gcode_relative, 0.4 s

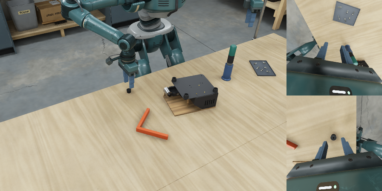R 348 -392 54, 0 0 -100, -100 1 0, 44. L 433 253 242, 1 0 -100, 86 -50 0, 40. Base. Camera 1260 -852 794, -67 40 -63, 51 86 0

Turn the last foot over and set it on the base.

T1 G91 G1 X2.1 Y-2.0 Z-16.0
